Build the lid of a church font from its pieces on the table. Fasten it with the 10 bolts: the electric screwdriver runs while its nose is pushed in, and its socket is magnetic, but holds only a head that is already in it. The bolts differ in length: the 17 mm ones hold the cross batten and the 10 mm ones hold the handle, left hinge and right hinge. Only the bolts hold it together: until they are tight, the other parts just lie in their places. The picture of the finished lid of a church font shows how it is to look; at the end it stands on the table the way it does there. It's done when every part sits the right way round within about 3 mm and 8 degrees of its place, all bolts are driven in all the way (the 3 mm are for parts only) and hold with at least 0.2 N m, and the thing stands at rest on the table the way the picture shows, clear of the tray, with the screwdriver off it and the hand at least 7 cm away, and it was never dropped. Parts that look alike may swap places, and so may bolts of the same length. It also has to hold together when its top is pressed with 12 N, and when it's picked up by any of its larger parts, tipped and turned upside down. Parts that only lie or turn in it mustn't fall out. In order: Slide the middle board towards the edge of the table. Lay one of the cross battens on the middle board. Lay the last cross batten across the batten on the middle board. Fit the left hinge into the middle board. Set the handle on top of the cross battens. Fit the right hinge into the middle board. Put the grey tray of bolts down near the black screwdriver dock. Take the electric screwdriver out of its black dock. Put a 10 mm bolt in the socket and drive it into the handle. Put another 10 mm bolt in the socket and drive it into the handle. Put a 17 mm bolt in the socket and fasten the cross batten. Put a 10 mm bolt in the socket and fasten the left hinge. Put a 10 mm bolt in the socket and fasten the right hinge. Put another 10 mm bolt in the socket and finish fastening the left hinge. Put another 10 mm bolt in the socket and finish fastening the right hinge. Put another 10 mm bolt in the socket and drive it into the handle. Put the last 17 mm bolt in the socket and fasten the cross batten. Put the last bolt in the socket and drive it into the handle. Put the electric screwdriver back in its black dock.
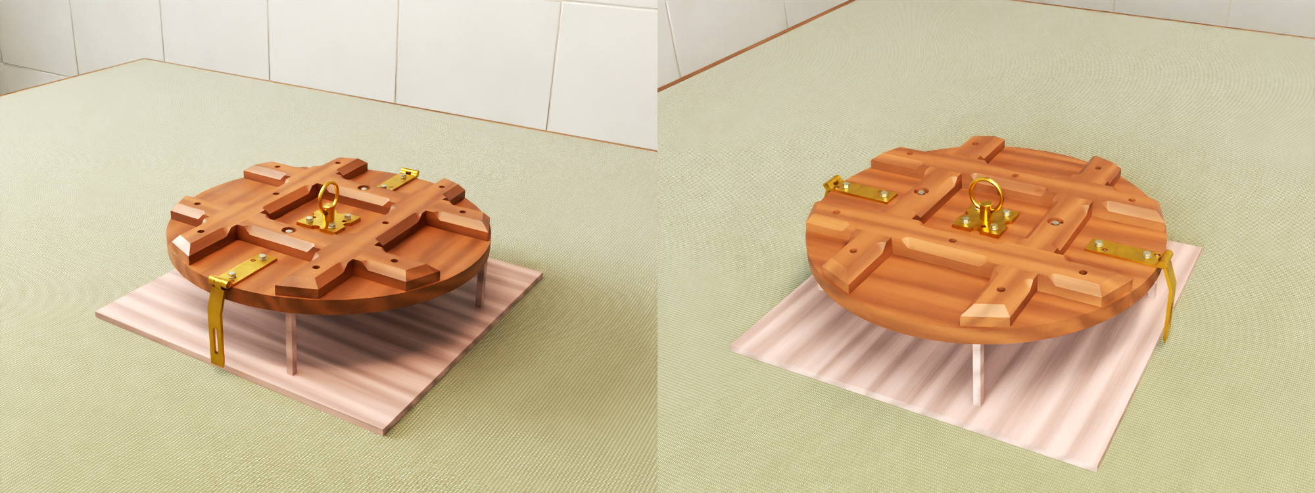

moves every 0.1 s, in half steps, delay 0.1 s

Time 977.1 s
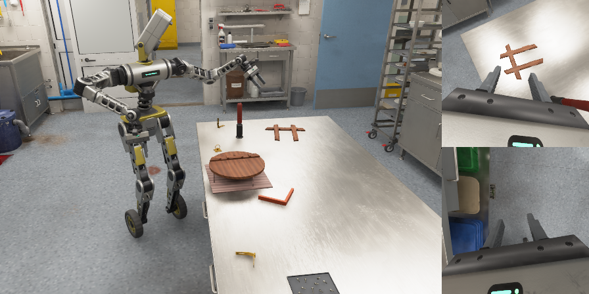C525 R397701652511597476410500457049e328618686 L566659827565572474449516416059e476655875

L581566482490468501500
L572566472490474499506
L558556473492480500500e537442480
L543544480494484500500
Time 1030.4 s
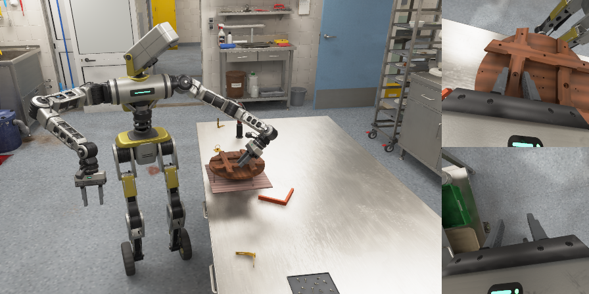C525 R371701551505596474401500483049e314617601 L518708645431570483482506598030e513659712

L501500498
L501502498500500500500
L501504498502500499500
L501504498502500499500
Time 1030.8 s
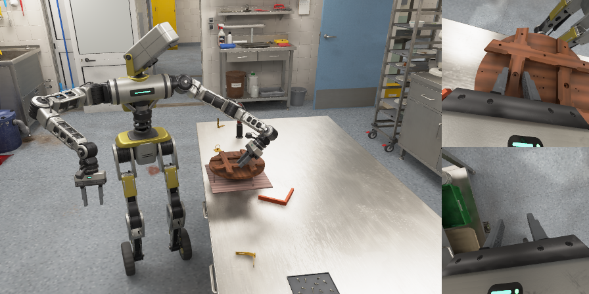C525 R371701551505596474401500483049e314617601 L518708645431570484483505598030e513659711

L502504499502500499500
L502504499
L502506499500500500500
L501506498502500501500
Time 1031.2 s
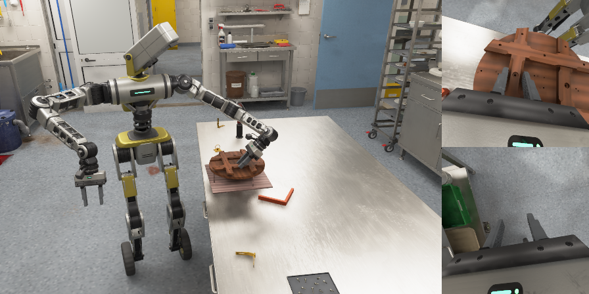C525 R371701551505596474401500483049e314617601 L518709645431570485483503598030e513660710

L502504499
L502504499
L500504500
L500506500500500500500
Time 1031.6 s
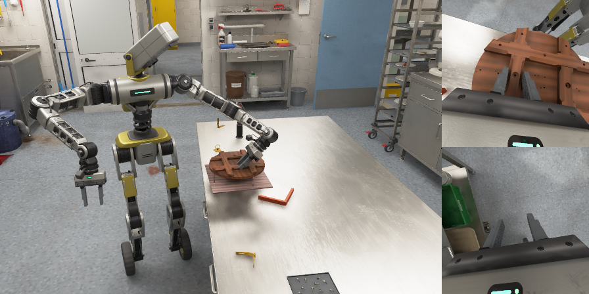C525 R371701551505596474401500483049e314617601 L518710645430570486482502598030e513660709

L501506502
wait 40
L500500500
L502500499500500500519
hold
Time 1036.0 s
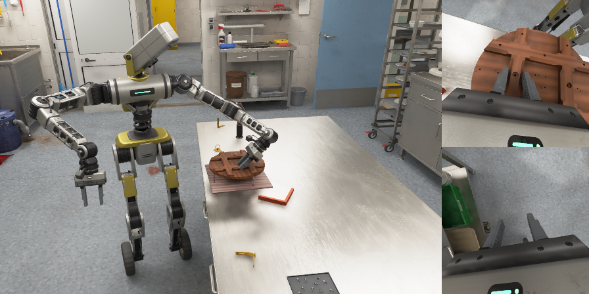C525 R371701551505596474401500483049e314617601 L518711645430570486482501598030e513660709

hold
hold
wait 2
L501496502
L506484500
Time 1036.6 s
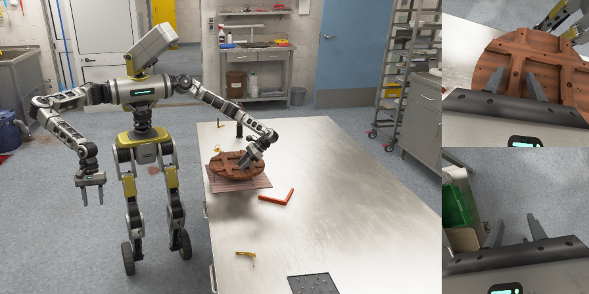C525 R371701551505596474401500483049e314617601 L518711645430570486482501598049e513660708

L513468501
L519444501502496499500
L516430500506490498500
L496434486512478497500
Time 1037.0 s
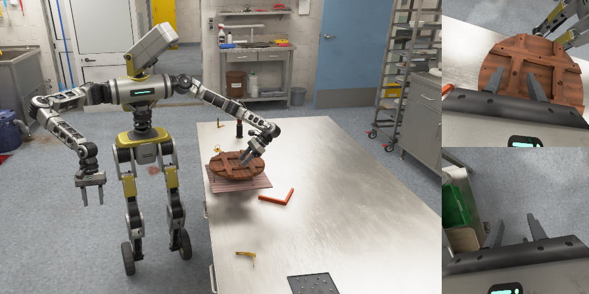C525 R371701551505596474401500483049e314617601 L521702646431571486480500598049e514657709

L474446474519466495500
L459454463526458495500
L452458459528454495500
L451458457528450495500
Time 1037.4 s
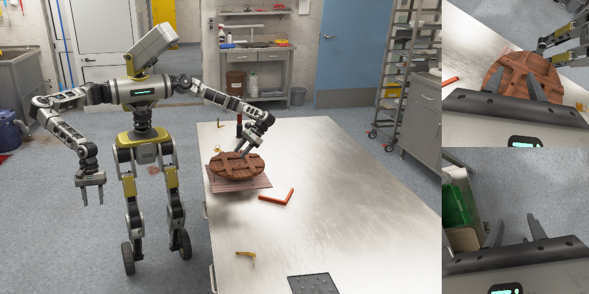C525 R371701551505596474401500483049e314617601 L515690639438576480455487589049e516653714

L452460459528450495500
L452460459524448496500
L451462457522446498500
L453462456520446499500
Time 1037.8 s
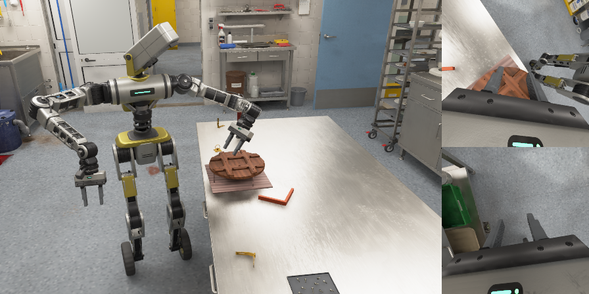C525 R371701551505596474401500483049e314617601 L505681630450583474426475562049e517650714

L453462456518446499500
L456462460518448499500
L460466465516454500500
L471476475512466499500
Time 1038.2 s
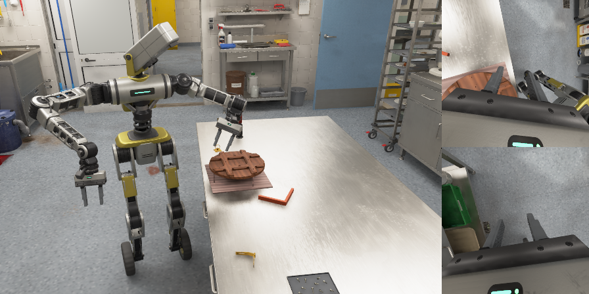C525 R371701551505596474401500483049e314617601 L495673621462587469408469525049e517650708

L481484484506478500500
L492492492502490501500
hold
hold
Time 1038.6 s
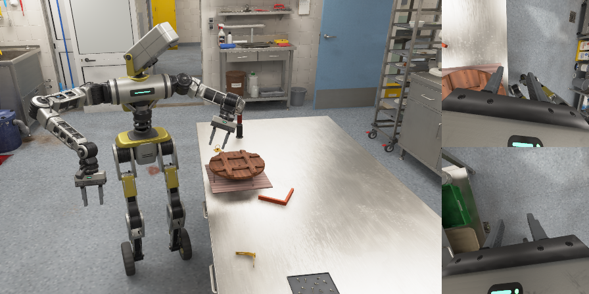C525 R371701551505596474401500483049e314617601 L492670618467589468406469511049e517650702

L501500502500500500500
hold
R502500499 L501500502 B500500504
R512500499500498500500 L506500507500498500500 B500500512
R526500497500496500500 L515500517500496500500 B500500521
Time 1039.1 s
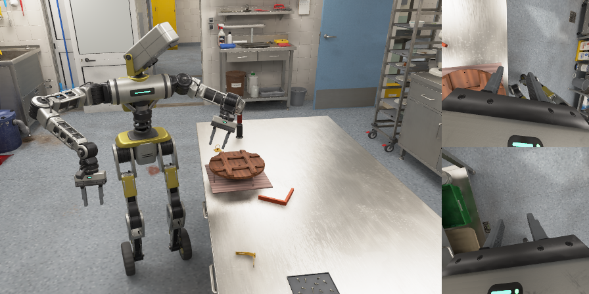C525 R371701551505596474402500482049e315617601 L492670619467589468406469511049e517650703

R534500498500494500500 L518500524500494500500 B500500528
R536500498500492500500 L518500525500492500500 B500500536
R536498499500492500500 L517500525500492500500 B500500543
R536498500500494500500 L517500525500494500500 B500500550
